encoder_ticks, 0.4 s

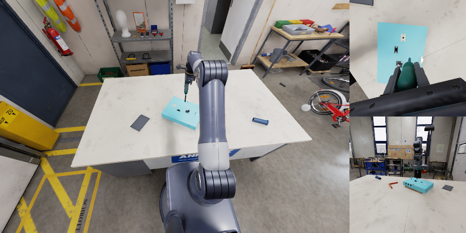R joints 4 59 44 9 76 94, 684 -5 270, 2 15 -99, 99 -17 0, 31. Torso joints 586. Base. Head -6 54. Camera 15 147 842, 58 -6 -81, -10 -99 0
2088,2719,2546,2146,2916,3118,31,586,0,0,2048,1981,2662

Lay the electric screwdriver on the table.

2089,2718,2545,2146,2917,3117,0,586,0,73,2049,1980,2662
